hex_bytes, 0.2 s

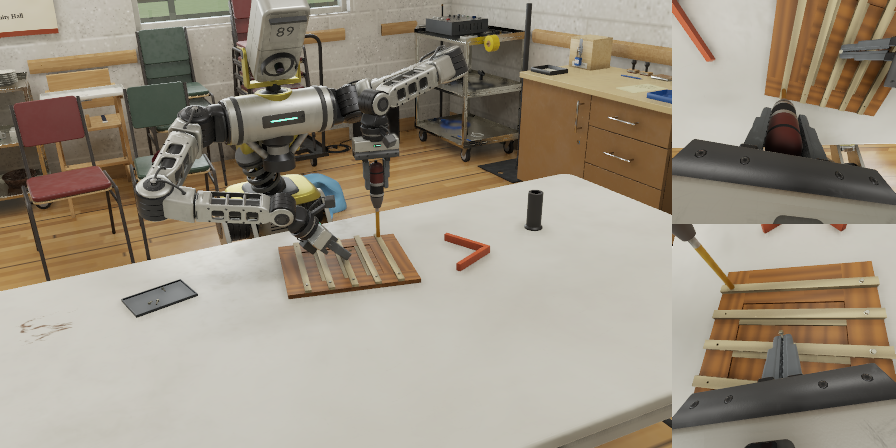R -15 702 1450, 66 70 27, 39 -1 -92, 2. L 75 568 1574, 0 100 -1, -99 0 -14, 36. Base. Camera 734, -2 39 92, 100 5 0

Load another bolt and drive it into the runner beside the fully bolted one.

7FB7FF811800800800FFF800800800800800800FFF800800800
